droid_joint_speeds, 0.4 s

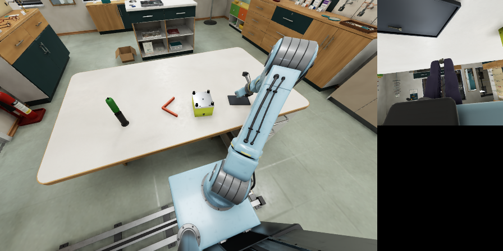R joints 45 40 -1 100 55 45 52, 543 -349 853, 62 17 -77, -27 96 -1, 6. Torso joints 430. Base. Camera 9 163 1407, 55 -17 -81, -30 -95 0

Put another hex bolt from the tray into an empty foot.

[-0.65, -0.13, -0.42, -0.17, -1.01, 0.28, 0.75, 1.00, 0.000, 0.000, 0.000, 0.000]
